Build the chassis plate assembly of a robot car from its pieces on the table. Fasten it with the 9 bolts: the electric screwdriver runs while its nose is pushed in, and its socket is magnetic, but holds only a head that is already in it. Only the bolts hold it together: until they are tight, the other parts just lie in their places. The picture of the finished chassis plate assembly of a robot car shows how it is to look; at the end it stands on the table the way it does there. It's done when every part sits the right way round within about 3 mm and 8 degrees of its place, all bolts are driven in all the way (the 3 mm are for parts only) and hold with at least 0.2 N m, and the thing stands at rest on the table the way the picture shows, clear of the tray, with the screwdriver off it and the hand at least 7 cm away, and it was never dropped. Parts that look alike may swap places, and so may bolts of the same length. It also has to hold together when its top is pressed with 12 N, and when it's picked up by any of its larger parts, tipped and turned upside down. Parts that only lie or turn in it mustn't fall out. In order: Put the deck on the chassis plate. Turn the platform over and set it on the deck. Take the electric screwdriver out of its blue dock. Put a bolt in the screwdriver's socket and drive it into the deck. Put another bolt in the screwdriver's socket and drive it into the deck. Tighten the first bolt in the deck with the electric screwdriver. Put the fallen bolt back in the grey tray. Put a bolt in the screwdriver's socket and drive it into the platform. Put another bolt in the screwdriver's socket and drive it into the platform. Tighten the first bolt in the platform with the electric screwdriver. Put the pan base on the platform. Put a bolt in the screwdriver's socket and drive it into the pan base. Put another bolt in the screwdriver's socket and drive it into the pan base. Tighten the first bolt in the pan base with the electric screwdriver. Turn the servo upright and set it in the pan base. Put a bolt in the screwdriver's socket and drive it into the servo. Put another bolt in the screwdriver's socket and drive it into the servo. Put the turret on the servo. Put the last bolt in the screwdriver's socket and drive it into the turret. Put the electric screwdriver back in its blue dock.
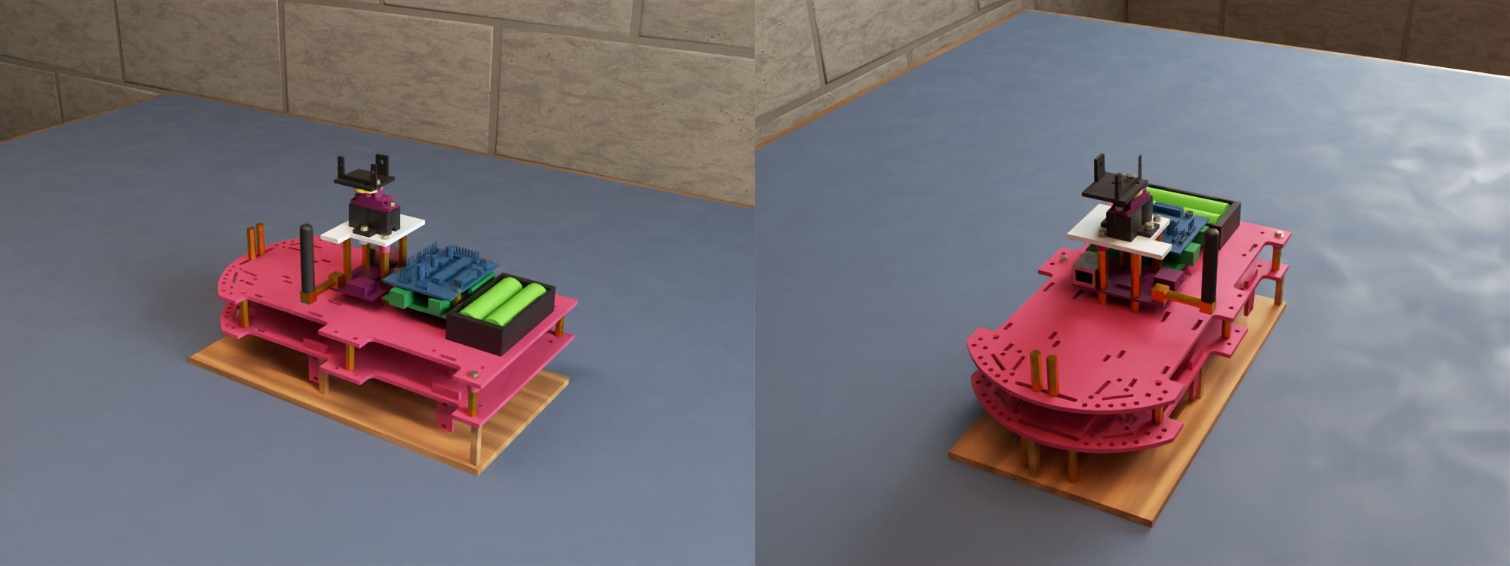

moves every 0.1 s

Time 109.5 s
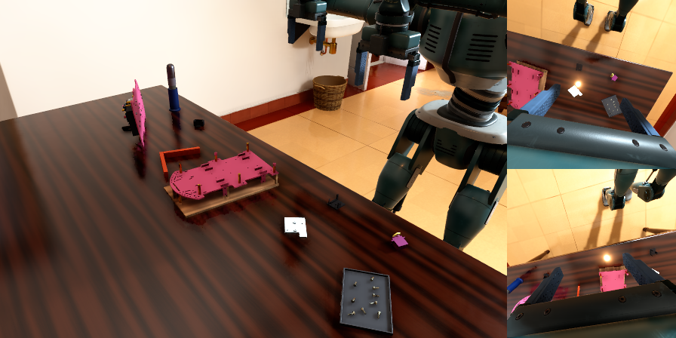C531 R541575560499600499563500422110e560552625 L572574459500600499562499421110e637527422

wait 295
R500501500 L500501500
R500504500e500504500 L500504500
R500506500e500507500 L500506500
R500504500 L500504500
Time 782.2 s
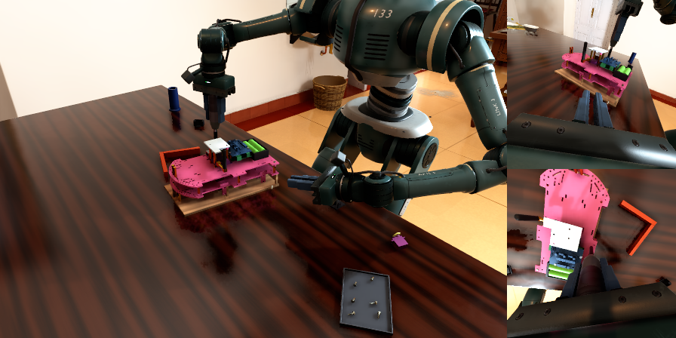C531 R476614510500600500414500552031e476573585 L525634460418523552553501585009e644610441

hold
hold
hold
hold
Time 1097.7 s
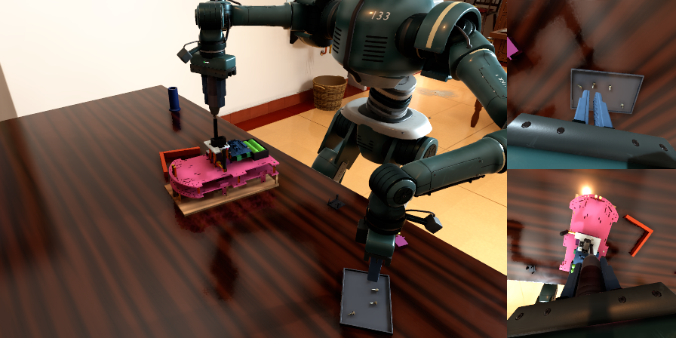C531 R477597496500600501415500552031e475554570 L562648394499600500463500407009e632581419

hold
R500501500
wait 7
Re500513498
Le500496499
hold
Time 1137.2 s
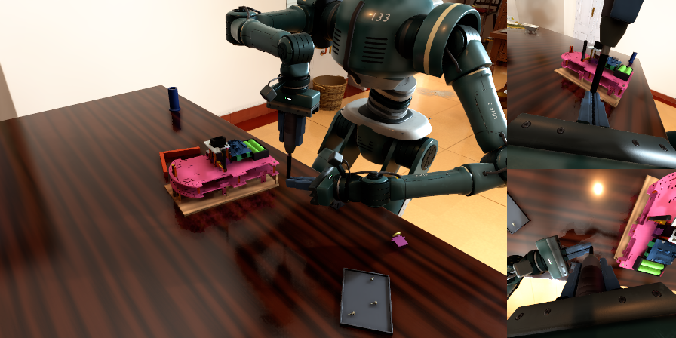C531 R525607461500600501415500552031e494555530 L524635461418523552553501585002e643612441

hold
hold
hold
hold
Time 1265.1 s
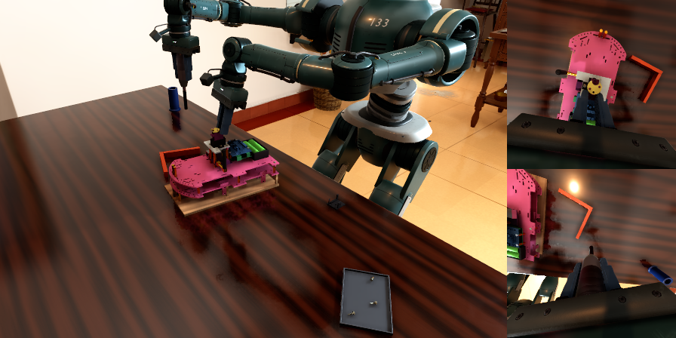C531 R448598554500600501415500552031e483560619 L480615493479597489451499587013e553566456

L500502500
L500502500
L500502500
L500502500
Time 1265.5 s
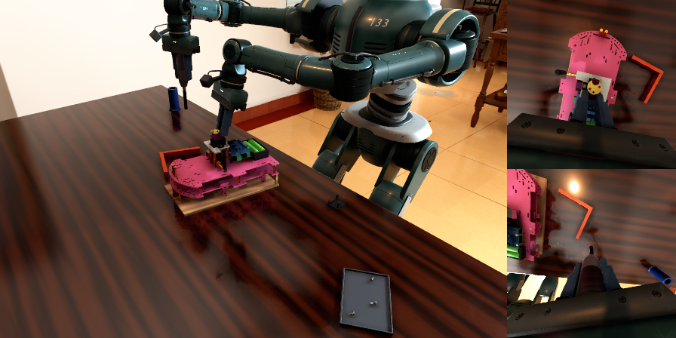C531 R448598554500600501415500552031e483560619 L480616493478597489451499587013e553566456

L501502500
L501502500
L500502500
L500502500
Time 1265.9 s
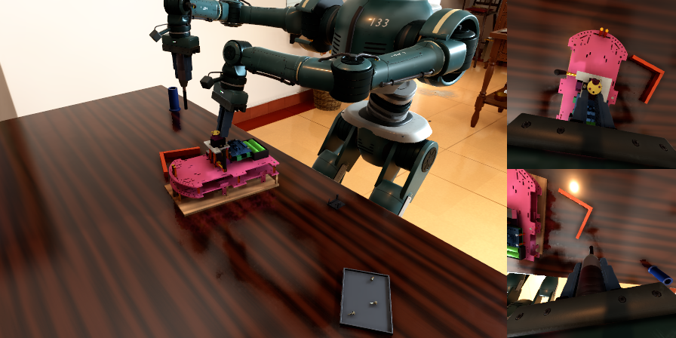C531 R448598554500600501415500552031e483560619 L480617493478597489451499587013e554567456

hold
L500501500
hold
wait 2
Le500493499
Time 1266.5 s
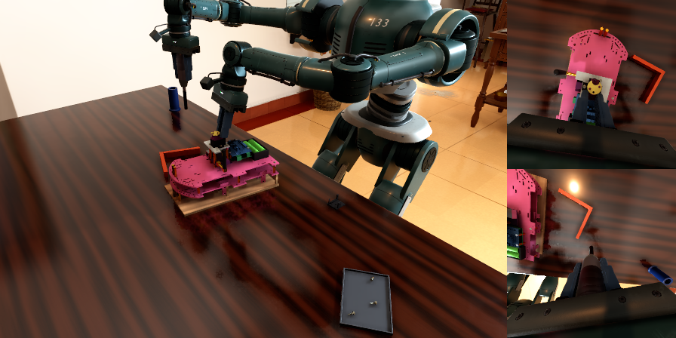C531 R448598554500600501415500552031e483560619 L480618493478597489451499587013e554567456

hold
hold
hold
hold
L500501500
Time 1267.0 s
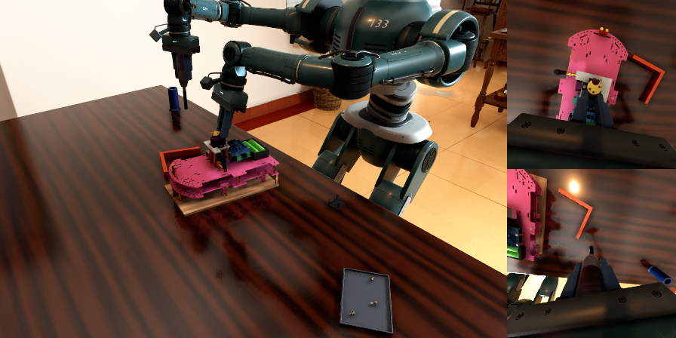C531 R448598554500600501415500552031e483561619 L480618493478597489451499587013e553565456

L500502500
L500502500
L500502500
hold
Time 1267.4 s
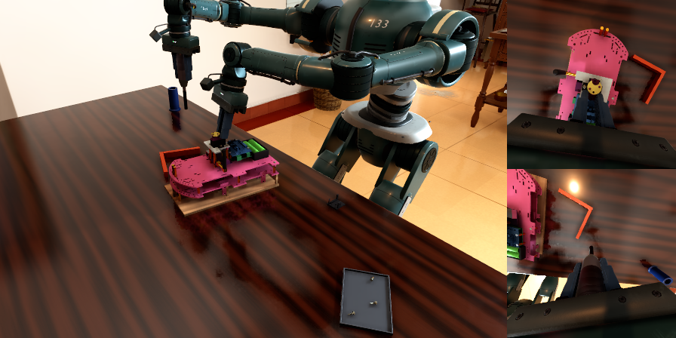C531 R448598554500600501415500552031e483561619 L480618493478597488450499587013e553565456

L501502500
hold
hold
hold
L500502500
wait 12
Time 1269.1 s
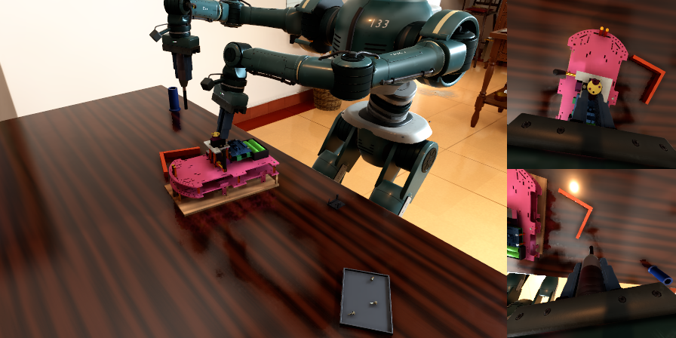C531 R448598554500600501415500552031e483561619 L480618493478597488450499587013e554565456

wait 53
L500502500500500499515
L500501500500500499509
hold
L501499500
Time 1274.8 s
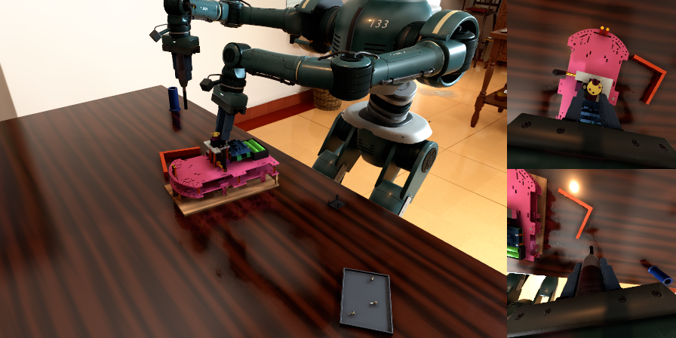C531 R448598554500600501415500552031e483561619 L480619493479597488450500587028e553566456

hold
hold
hold
hold
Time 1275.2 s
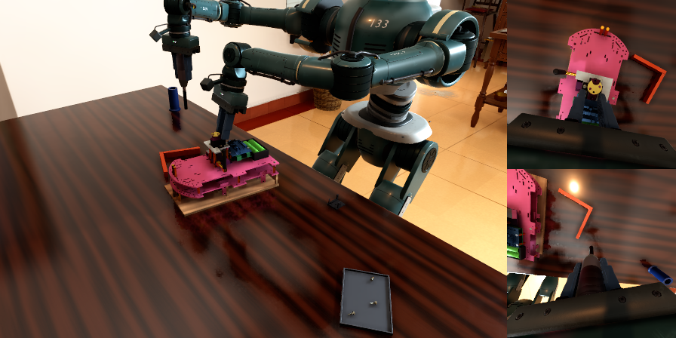C531 R448598554500600501415500552031e483561619 L481618493479597488450500587022e553565456

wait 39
R501499499 L500499500
R506497493 L501494501
R513495484 L503487502
R522493474 L506480500501499501500
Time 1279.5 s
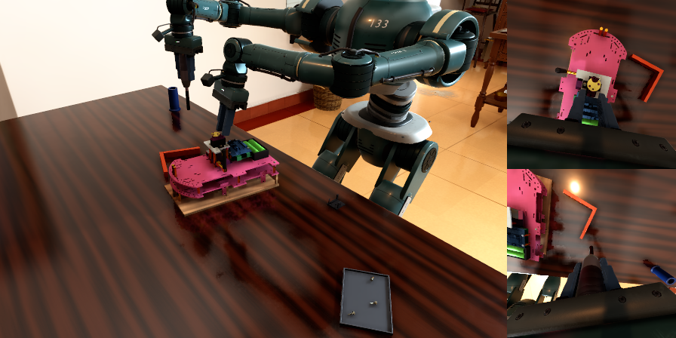C531 R452597550500600501415500553031e482561617 L481615494479597489450499587022e553564456

R529492465 L510477496501497501500
R533491460 L516484485503489500500
R534490459e489494470 L521494472505481500487
R535491458 L526500462507475500500
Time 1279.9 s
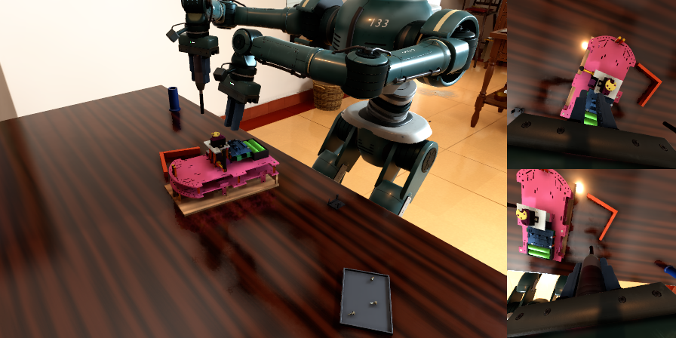C531 R466594533500600501415500552031e478559607 L489609485480597490434494575014e558562448

R537493458 L529500458507473500500
R536496458 L530501457507472500500
R534496458e495487461 L530500456507471500500
R534498458 L531500456507470500500
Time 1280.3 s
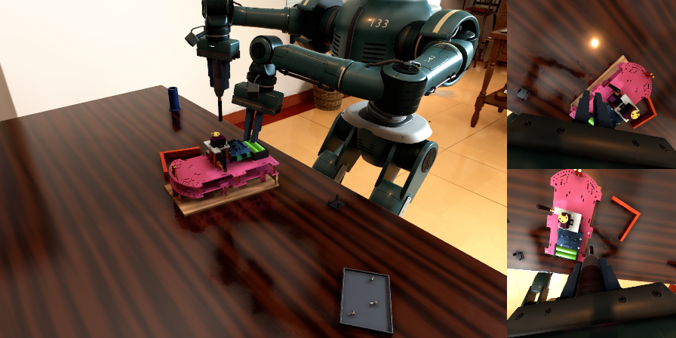C531 R481592515500600501415499552031e475556590 L502609467483598492409487540009e572564433

R534498458e499489457 L532501455506470499500
R535499458 L531501455506471499500
R534500458 L531501456505471499500
R534503458 L531502456505471499500
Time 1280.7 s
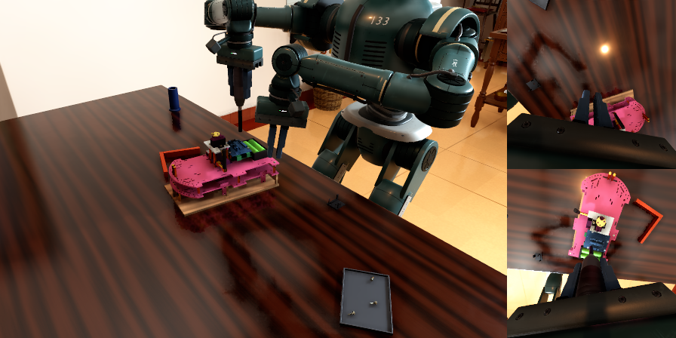C531 R496592496500600501415500552031e475553570 L515610447487599494401486495009e588566422

R535503458 L530500455505471499500
R535505459 L531500456505471499500
R534507460 L531500456504471499500
R534509460 L531504456504471499500
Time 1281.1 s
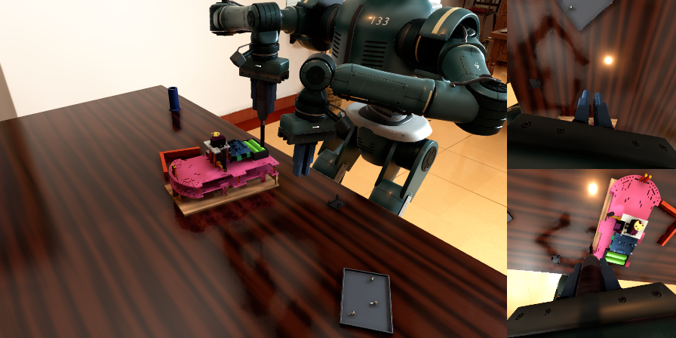C531 R511595479500600501415500552031e481553550 L528610428490599496413489453009e605567417

R534510461 L530508456504471498500
R529509466 L528516459503473498500
R524507471 L526522463502475498500
R517505479 L524529466502476498500
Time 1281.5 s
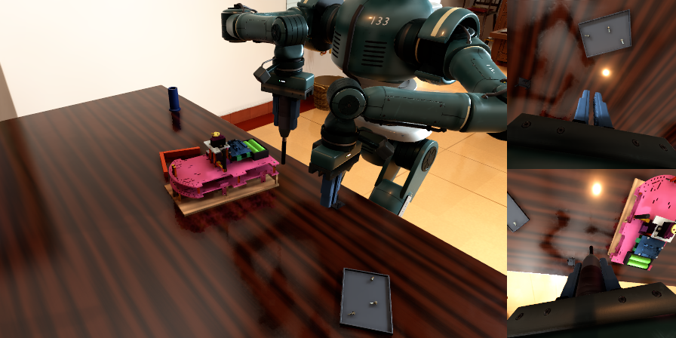C531 R523599464500600501415500552031e491554534 L540618411494600497438494422009e617569415

R511503486 L522533467502478499500
R505501493 L522537468502479499500
R502500498 L522538468501479498500
L522537469501479498500
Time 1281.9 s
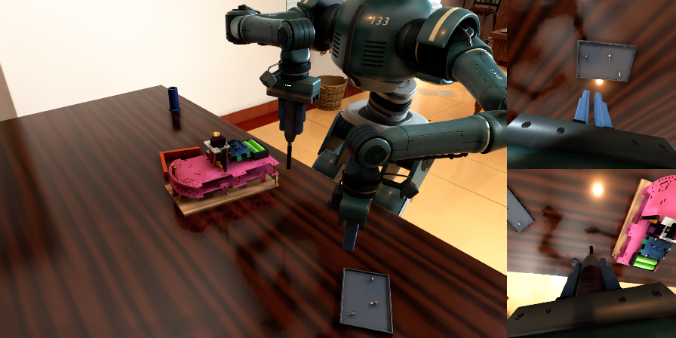C531 R525600462500600501415500552031e494554531 L550634397497600499466498406009e623574416

L521535471501480499500
L518530475501483499500
L514525479500486499500
L509517485500490499500
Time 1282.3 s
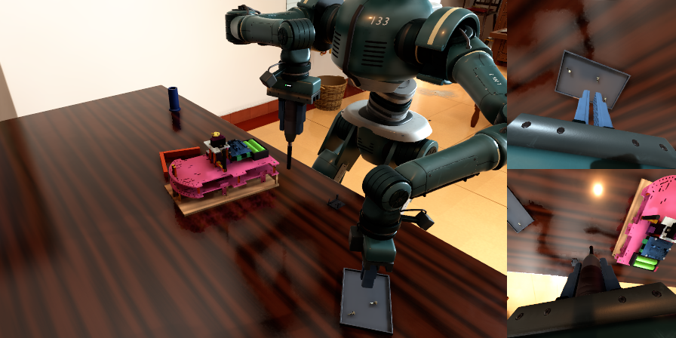C531 R525600462500600501415500552031e494554531 L557646386499600500490499401009e625578416

L507512491500493499500
L503505495
Le501497498
Re500498500 L500500500
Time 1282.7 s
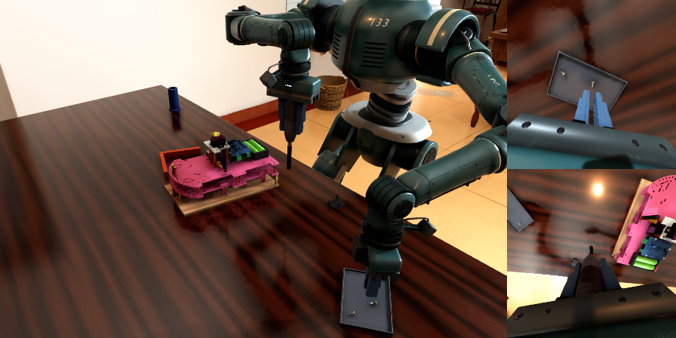C531 R525600462500600501415500552031e494555531 L558648384499600499494499400009e624578416

Le501499500
hold
L501501500500500500500
hold
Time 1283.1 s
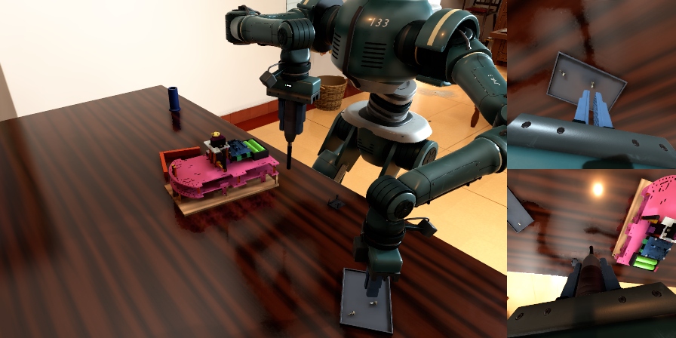C531 R525600462500600501415500552031e494554531 L559648384499600499494499400009e625578416

hold
hold
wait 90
L500506500
L500514500
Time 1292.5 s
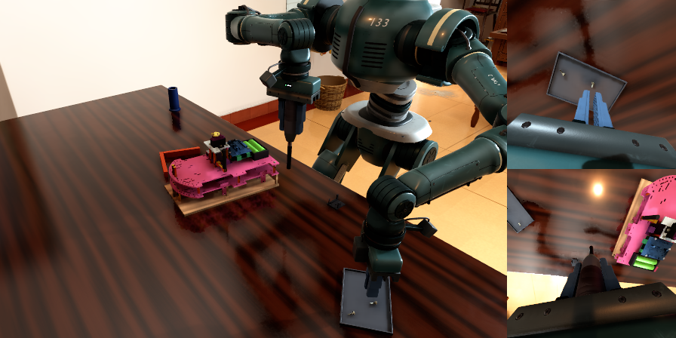C531 R525600462500600501415500552031e494554531 L558649384499600499494499400009e625578416

L500518500
L500517500
L500512500
L500508500
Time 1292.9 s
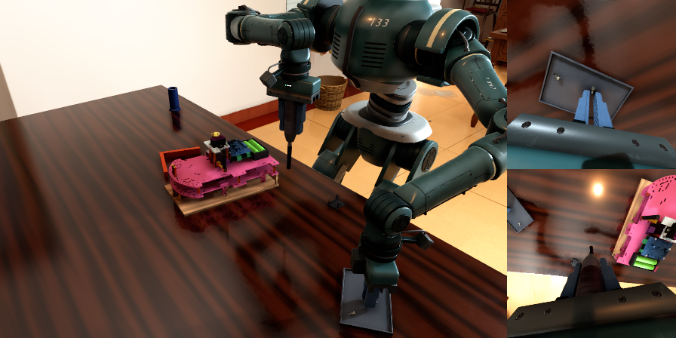C531 R525600462500600501415500552031e494554531 L558656384499600500494499400009e623581417

L500504500
hold
L500500500500500500491
hold
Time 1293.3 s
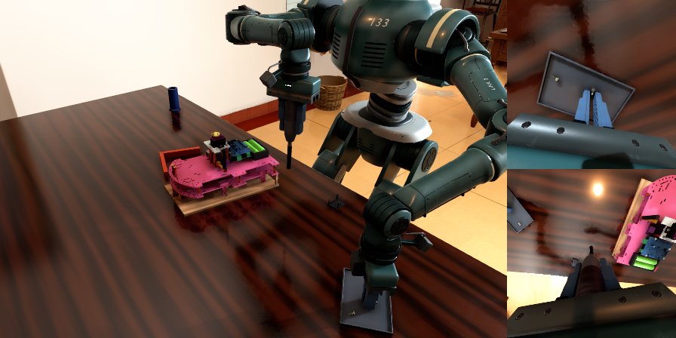C531 R525600462500600501415500552031e494554531 L558657384499600499494499400004e623581417

hold
hold
hold
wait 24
L500497500
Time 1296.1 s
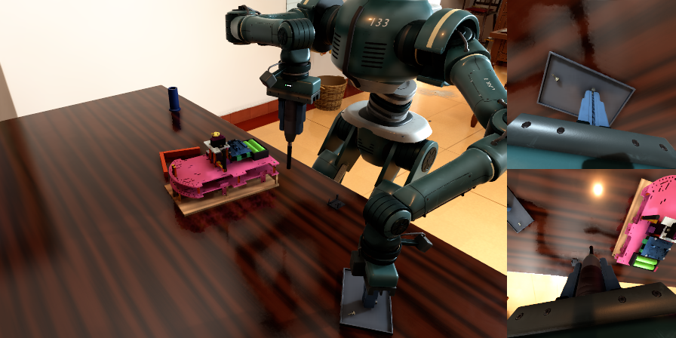C531 R525600462500600501415500552031e494554531 L558657384499600500494500400002e623581417

L500488500
L500478501500502501500
L497473508502511504500
L494476515503521507500
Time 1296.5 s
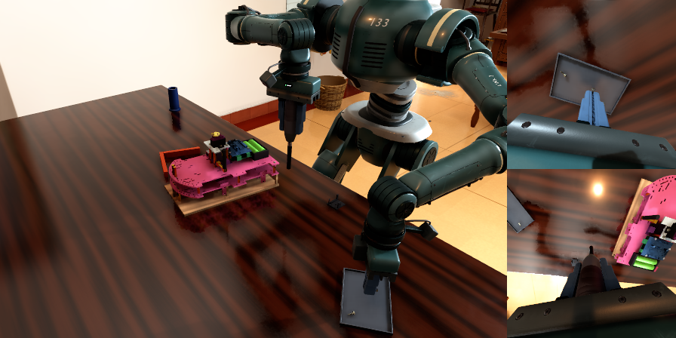C531 R525600462500600501415500552031e494554531 L557648386495600501483500401002e626578416

L491485521504529510500
L490493524504533512500
L490498525503534514500
L490498525501534515500
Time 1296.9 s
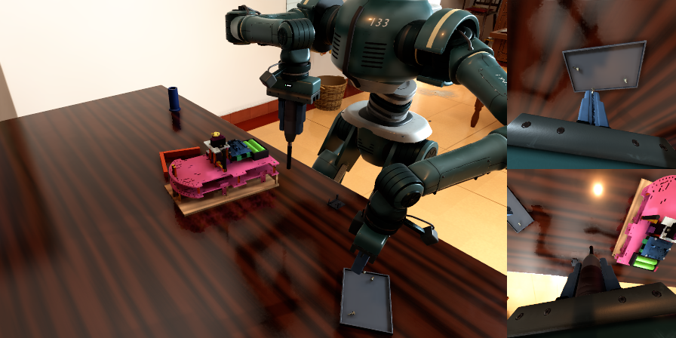C531 R525600462500600501415500552031e494554531 L553645397480597512439497421002e632578417

L491498525499534516500
L490497525498534517500
L490497525496533518500
L490497525494532519500
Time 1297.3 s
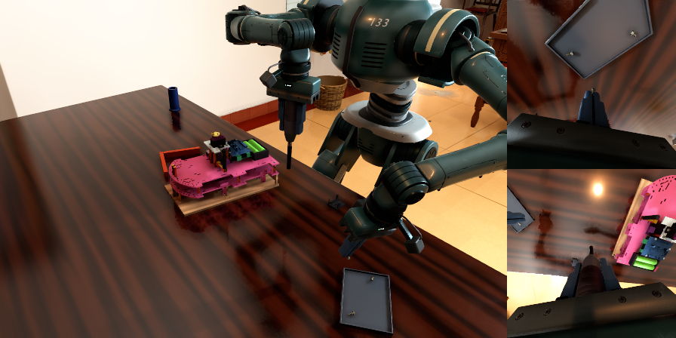C531 R525600462500600501415500552031e494554531 L549643408464591521412474460002e638579418

L491498524492530519500
L490497524491530520500
L490497525490529520500
L490497525489529521500
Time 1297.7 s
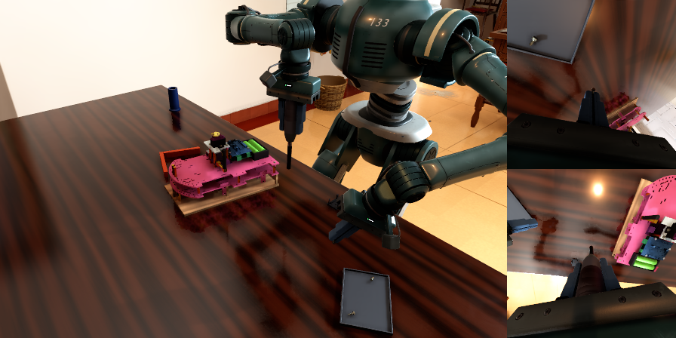C531 R525600462500600501415500552031e494554531 L545642418449581529416446505002e643580420

L490497525488528522500
L491496524488527523500e507503503
L491496524487526523500
L491496524486526523500
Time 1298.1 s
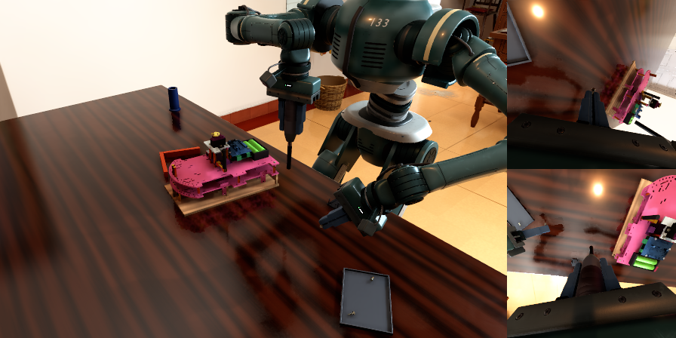C531 R525600462500600501415500552031e494554531 L541641429437568537448427545002e646582421

L490496524485525524500
L490495525484523525500
L491495525482521526500
L491496524481520526500
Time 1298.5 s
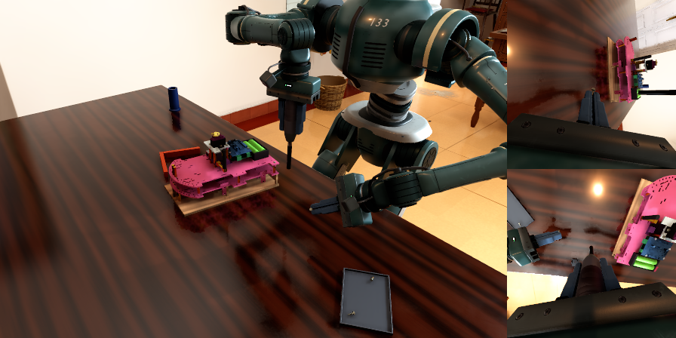C531 R525600462500600501415500552031e494554531 L537639439428553545495432573002e648587423

L491496523481518527500
L491496523481516527500
L492496524480515528500
L491495524479513528500
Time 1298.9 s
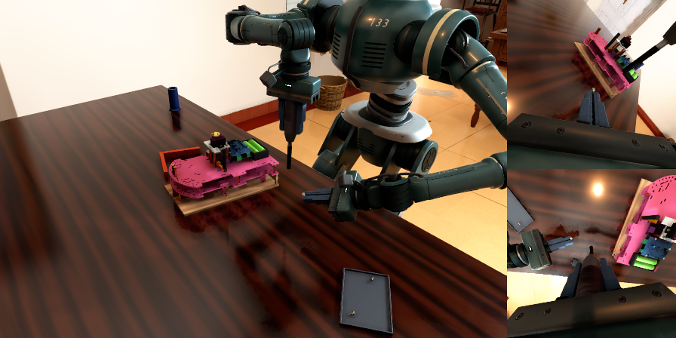C531 R525600462500600501415500552031e494554531 L533638449421536550537463585002e649597428

L491495523479511527500
L490495521481508524500
L487495519487506518500
L485494517492503511500
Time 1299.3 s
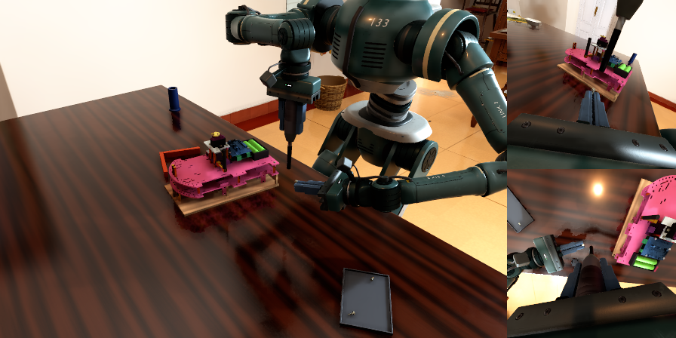C531 R525600462500600501415500552031e494554531 L528635458418523552552497585002e647608436

L486495513496501505500
L488496509
hold
hold
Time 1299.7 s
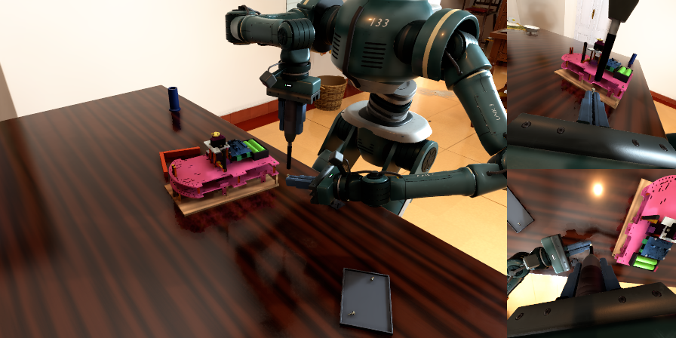C531 R525600462500600501415500552031e494554531 L524634461417522551553500585002e644610436

hold
L500500500
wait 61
R500502500
R500508499
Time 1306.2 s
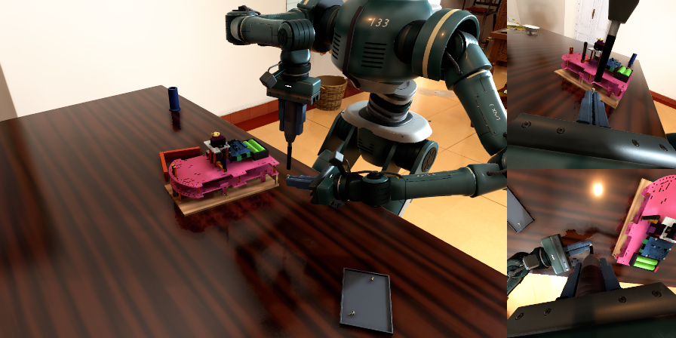C531 R525601462500600501415500552031e494555531 L524634461417522551553500585002e644610436

R500512498
R500512499
R500509500
R500507500
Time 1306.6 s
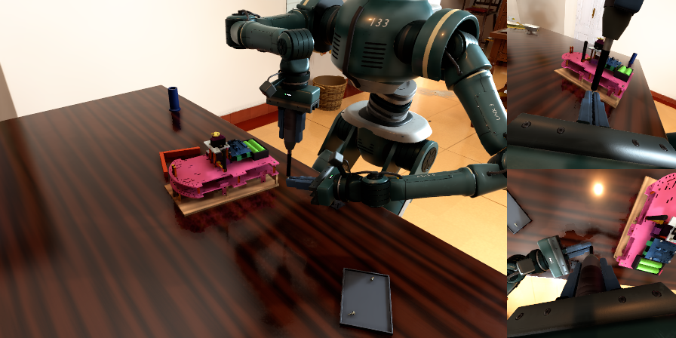C531 R525605461501600501415500552031e494557531 L524635461417523551553500585002e644610436

R500507500
L500496500500501501500
hold
L499496500500500501500
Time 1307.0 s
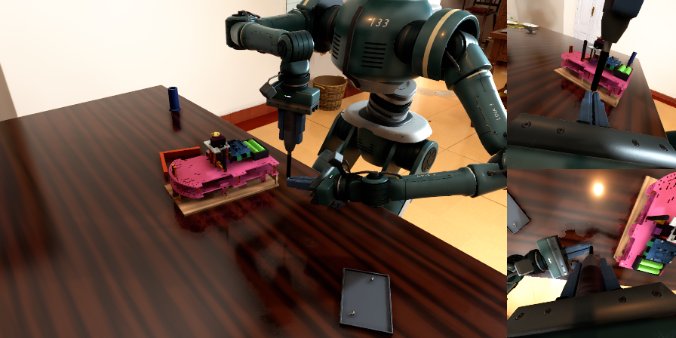C531 R525606461501600501415500552031e494558531 L524634461418523552553500585001e643610436

R500504500
hold
R500504500
R500504500
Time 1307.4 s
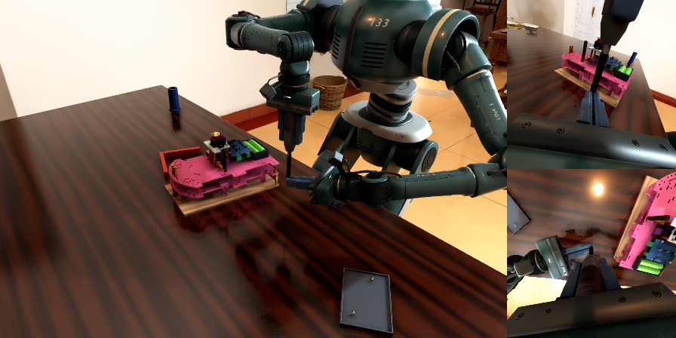C531 R525606461500600501415500552031e494558530 L524634461418523552553501585002e643610436

R500504500
R501504500
R501504500
R501504500
